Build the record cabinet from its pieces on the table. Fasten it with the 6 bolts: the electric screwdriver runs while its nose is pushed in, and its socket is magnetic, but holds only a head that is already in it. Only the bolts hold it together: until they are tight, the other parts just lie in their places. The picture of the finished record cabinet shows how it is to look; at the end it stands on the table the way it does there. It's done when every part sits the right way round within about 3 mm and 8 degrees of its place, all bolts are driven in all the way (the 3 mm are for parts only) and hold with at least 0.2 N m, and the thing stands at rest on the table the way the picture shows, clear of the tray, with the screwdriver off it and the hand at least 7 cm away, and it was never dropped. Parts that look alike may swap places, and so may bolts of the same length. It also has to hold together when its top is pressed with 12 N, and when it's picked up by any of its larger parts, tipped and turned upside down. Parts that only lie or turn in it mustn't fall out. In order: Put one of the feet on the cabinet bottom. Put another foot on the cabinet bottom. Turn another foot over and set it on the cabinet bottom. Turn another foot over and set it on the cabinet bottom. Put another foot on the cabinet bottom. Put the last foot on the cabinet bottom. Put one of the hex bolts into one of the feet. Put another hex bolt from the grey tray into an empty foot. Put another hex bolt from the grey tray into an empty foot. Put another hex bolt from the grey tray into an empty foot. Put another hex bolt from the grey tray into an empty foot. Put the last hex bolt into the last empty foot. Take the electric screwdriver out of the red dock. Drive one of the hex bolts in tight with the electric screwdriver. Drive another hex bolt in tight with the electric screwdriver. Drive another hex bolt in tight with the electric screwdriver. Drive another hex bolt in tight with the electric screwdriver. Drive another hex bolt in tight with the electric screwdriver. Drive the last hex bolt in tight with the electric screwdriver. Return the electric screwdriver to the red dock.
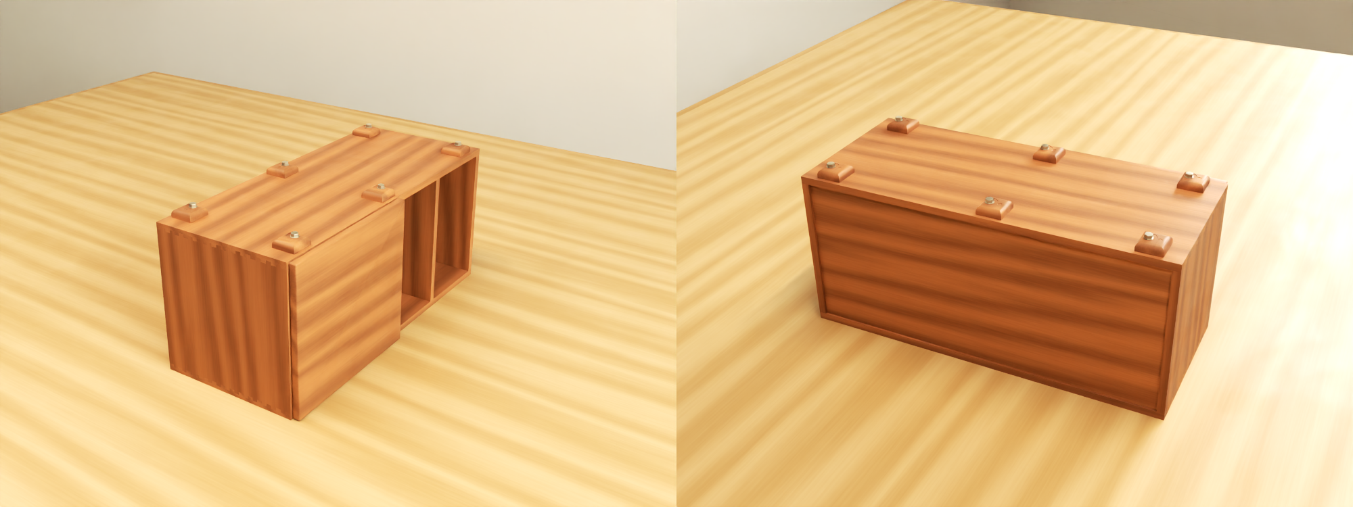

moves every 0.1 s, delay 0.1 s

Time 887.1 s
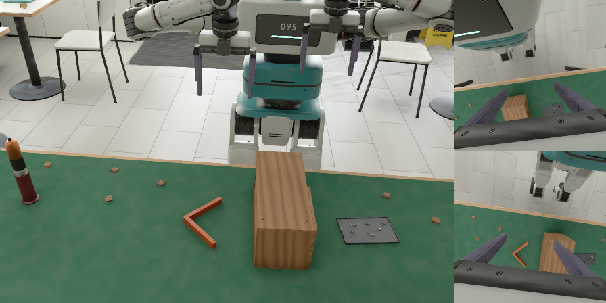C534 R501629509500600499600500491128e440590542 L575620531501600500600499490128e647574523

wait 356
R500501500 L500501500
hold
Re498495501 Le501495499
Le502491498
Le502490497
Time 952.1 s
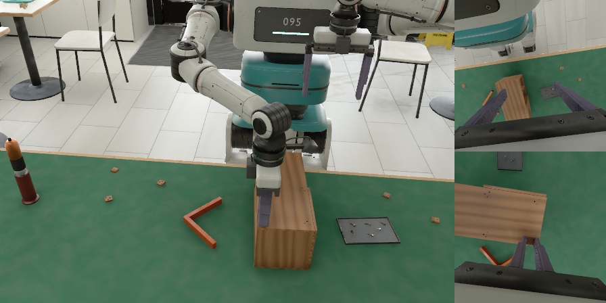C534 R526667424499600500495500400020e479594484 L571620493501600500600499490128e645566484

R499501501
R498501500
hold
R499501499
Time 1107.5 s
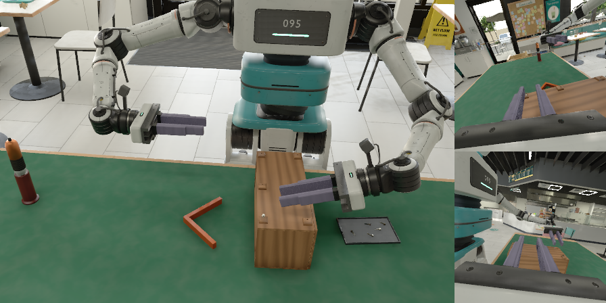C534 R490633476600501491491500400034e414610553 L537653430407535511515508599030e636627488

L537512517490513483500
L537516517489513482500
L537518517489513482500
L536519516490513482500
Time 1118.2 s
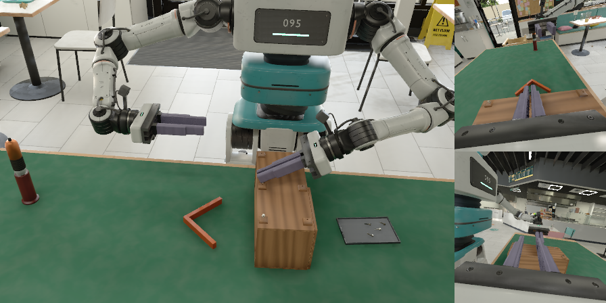C534 R490633476600501491491500400034e414610553 L525660455413549501502502600006e647628494

hold
L500501500
L499501499
hold
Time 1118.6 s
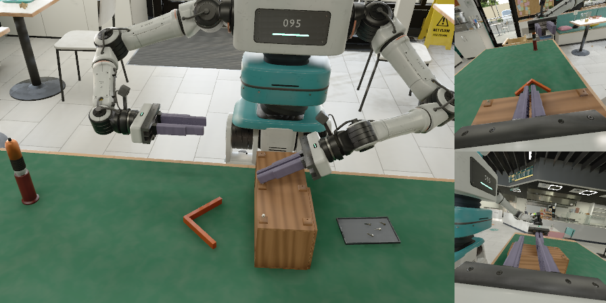C534 R490633476600501491491500400034e414610553 L525660455413549501502502600006e647628494

L499501500
hold
L500501500500500503500
L500500500500500506500
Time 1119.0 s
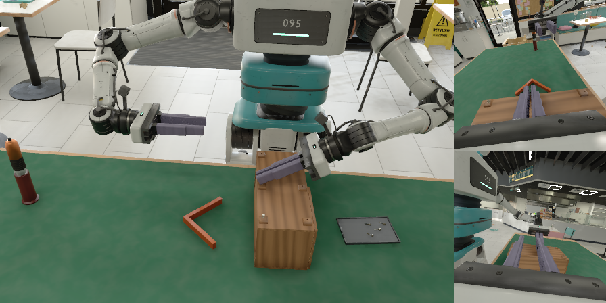C534 R490633476600501491491500400034e414610553 L524661455413549501502502600006e646628494

L501500500500500509500
L501500500500500511500
L502500500500500511500
L502500500500500511500
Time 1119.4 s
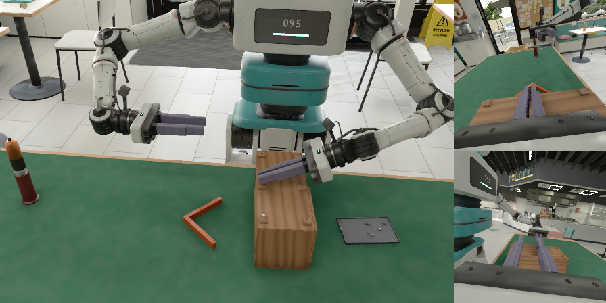C534 R490633476600501491491500400034e414610553 L525661455407538501502502600006e647634499

L502500500500500510500
L501501500501500508500
hold
L500500500500500501500
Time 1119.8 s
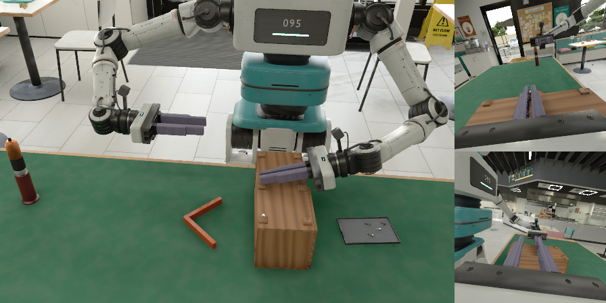C534 R490633476600501491491500400034e414610553 L526661455403524502502502600006e646641505

hold
hold
hold
L500500500500500501500
L501501500500500502500
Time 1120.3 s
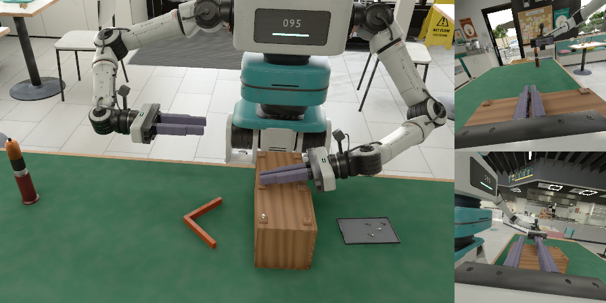C534 R489633476600501491491500400034e414610553 L526661455403523502502502600006e646641506

L501502500500500504500
L501501500500500505500
L501501500500500504500
L501501500
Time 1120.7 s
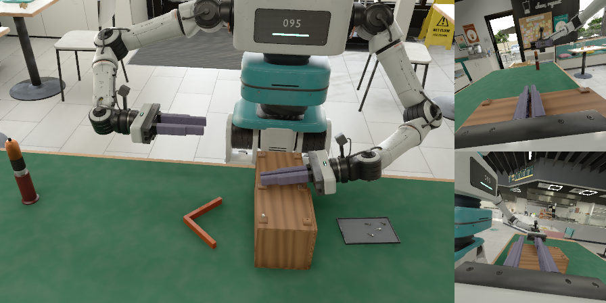C534 R490633476600501491491500400034e414610553 L526662455401517502502502600006e644644508

L500502500
hold
hold
hold
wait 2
